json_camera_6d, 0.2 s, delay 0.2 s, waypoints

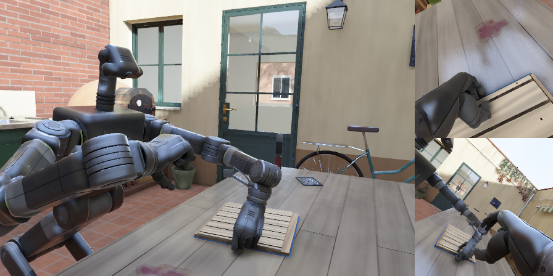R -66 73 668, 30 62 73, 34 -78 52, 51, tips 15 14 124, 24 80 125, 6 79 125, -10 40 66, -22 39 59. L 89 309 910, -13 84 53, 36 -46 81, 7, tips 17 -31 106, 18 -63 108, 6 -43 73, -10 -41 65, -21 -39 58. Base. Camera 1198, 3 -99 -14
{"right": {"position": [-0.066, 0.073, 0.668], "rotation": [-0.890, -0.090, 0.446, 0.342, -0.780, 0.524], "gripper": 0.051, "thumb": [0.015, 0.014, 0.124], "index": [0.024, 0.080, 0.125], "middle": [0.006, 0.079, 0.125], "ring": [-0.010, 0.040, 0.066], "little": [-0.022, 0.039, 0.059]}, "left": {"position": [0.089, 0.309, 0.910], "rotation": [-0.925, -0.298, 0.235, 0.355, -0.460, 0.814], "gripper": 0.007, "thumb": [0.017, -0.031, 0.106], "index": [0.018, -0.063, 0.108], "middle": [0.006, -0.043, 0.073], "ring": [-0.010, -0.041, 0.065], "little": [-0.021, -0.039, 0.058]}, "base": [0.000, 0.000, 0.000]}

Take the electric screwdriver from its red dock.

{"right": {"position": [-0.066, 0.073, 0.668], "rotation": [-0.887, -0.086, 0.454, 0.345, -0.777, 0.526], "gripper": 0.051, "thumb": [0.015, 0.014, 0.124], "index": [0.024, 0.080, 0.125], "middle": [0.006, 0.080, 0.125], "ring": [-0.010, 0.040, 0.066], "little": [-0.021, 0.039, 0.059]}, "left": {"position": [0.089, 0.305, 0.909], "rotation": [-0.923, -0.298, 0.244, 0.363, -0.458, 0.811], "gripper": 0.007, "thumb": [0.017, -0.032, 0.106], "index": [0.018, -0.063, 0.108], "middle": [0.006, -0.043, 0.074], "ring": [-0.010, -0.041, 0.065], "little": [-0.021, -0.039, 0.058]}, "base": [0.000, 0.000, 0.000]}
